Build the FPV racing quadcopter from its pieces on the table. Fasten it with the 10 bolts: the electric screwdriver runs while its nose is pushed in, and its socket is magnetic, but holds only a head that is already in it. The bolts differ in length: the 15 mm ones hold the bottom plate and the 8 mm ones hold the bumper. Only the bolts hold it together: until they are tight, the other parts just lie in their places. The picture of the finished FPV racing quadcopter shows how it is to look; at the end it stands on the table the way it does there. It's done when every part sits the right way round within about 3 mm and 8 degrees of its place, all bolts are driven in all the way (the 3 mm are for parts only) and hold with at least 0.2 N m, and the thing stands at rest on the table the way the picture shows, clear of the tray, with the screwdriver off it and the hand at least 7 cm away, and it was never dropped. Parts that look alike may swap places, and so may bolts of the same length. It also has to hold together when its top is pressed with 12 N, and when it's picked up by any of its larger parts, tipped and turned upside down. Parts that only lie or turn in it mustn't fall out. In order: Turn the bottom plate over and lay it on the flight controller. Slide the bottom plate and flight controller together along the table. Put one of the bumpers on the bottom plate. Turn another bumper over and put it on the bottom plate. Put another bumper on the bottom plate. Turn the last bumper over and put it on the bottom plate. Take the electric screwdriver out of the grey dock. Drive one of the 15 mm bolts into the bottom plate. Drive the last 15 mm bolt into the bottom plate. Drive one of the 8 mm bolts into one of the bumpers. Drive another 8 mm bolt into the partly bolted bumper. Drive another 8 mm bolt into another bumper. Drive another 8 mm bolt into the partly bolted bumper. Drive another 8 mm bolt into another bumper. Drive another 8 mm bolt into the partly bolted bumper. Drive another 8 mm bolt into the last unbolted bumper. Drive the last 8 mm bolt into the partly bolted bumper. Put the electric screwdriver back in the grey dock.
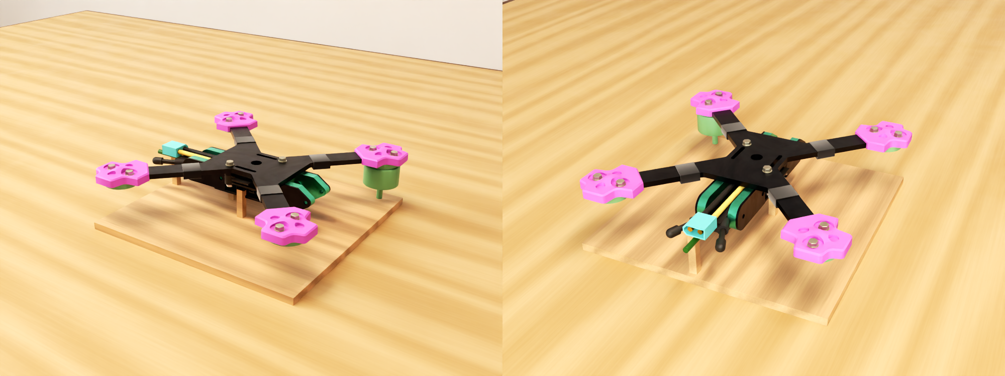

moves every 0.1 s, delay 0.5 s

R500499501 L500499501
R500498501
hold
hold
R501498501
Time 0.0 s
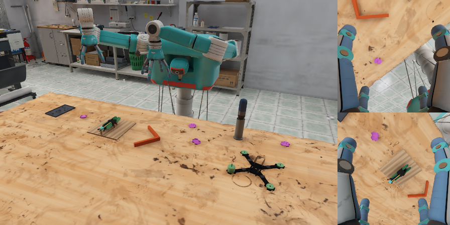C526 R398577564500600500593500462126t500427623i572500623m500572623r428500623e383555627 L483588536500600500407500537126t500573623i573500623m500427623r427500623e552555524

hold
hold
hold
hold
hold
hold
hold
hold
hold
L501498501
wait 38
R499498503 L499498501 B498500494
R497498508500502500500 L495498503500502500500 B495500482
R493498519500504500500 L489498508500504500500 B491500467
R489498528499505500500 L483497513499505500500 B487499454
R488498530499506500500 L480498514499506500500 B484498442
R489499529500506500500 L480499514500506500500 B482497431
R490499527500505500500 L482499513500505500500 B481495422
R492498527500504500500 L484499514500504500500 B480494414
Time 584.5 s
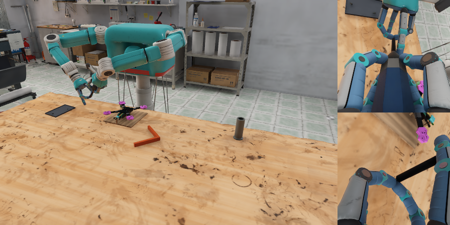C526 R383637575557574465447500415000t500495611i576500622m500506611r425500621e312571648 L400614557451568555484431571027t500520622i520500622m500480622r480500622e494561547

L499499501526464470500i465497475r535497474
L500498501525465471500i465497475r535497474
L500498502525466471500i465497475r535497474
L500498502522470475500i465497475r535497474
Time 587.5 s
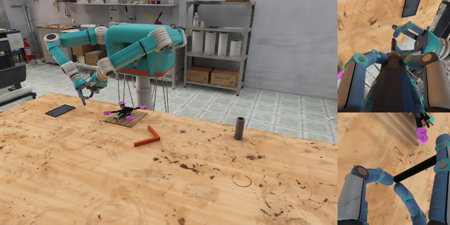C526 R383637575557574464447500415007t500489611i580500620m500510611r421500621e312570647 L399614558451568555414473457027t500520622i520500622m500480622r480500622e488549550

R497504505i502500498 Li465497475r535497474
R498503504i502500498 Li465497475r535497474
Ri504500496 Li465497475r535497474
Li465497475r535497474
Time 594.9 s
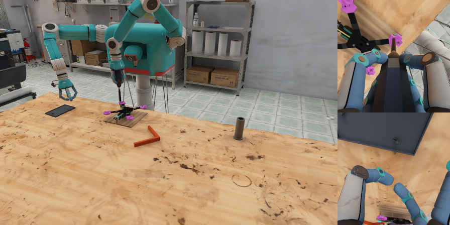C526 R350644582518597485592488536006t500490611i596500608m500510611r404500609e312554646 L426613582501600500413501550027t500520622i520500622m500480622r480500622e474506578

R493511501505528500500 Li465497475r535497473
R495514502504520500500 Li465497475r535497473
R497510500502512500500 Li465497475r535497474
R499505501501506500500 Li465497475r535497474
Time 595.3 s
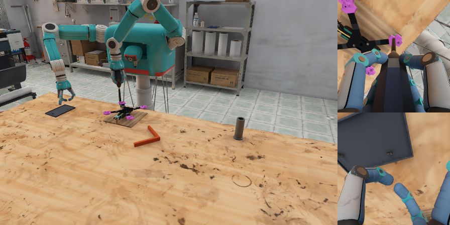C526 R346646582514598487599485492006t500490611i596500608m500510611r404500609e313553644 L426613582501600500413501550027t500520622i520500622m500480622r480500622e475506578

Li465497475r535497474
Li465497475r535497473
Li465497475r535497473
Li465497475r535497474
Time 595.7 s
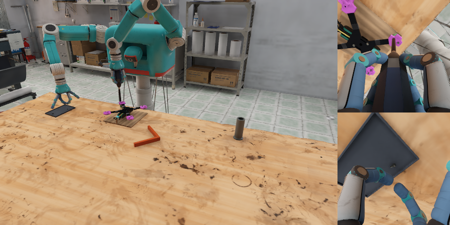C526 R343652583509599491586488451006t500490611i596500608m500510611r404500609e314556641 L426613582501600500413501550027t500520622i520500622m500480622r480500622e475506578

Li465497475r535497474
Li465497475r535497474
Li465497475r535497473
R500498500 Li465497475r535497473
Li465497475r535497474
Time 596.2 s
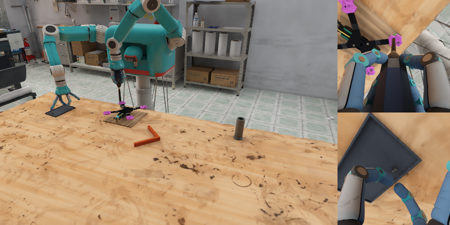C526 R343653583509599491584488448006t500490611i596500608m500510611r404500609e315556641 L426613582501600500413501550027t500520622i520500622m500480622r480500622e475506578

Li465497475r535497474
Li465497475r535497474
Li465497475r535497474
Li465497475r535497474
Li465497475r535497473
Li465497475r535497473
Li465497475r535497474
Li465497475r535497474
Li465497475r535497474
Li465497475r535497474
Li465497475r535497474
Li465497475r535497474
Li465497475r535497474
Li465497475r535497474
Li465497475r535497474
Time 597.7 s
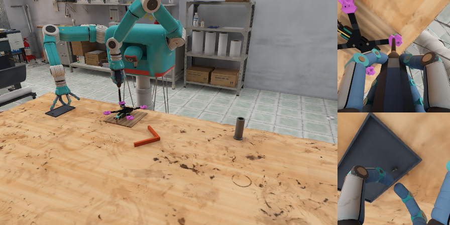C526 R343653583509599491584488448006t500490611i596500608m500510611r404500609e315556641 L426613582501600500413501550027t500520622i520500622m500480622r480500622e475506578

Li465497475r535497474
Li465497475r535497474
L501498501i465497475r535497474
R501501501499499500500 L502500501i465497475r535497474
R501505502499497500500 L504503501i465497475r535497474
R501509502500496500500 Li465497475r535497474
R500511500500496500500 Li465497475r535497474
R501511500500497500500 Li465497475r535497474
R501509501500498501500 Li465497475r535497474
R501505501 Li465497475r535497474
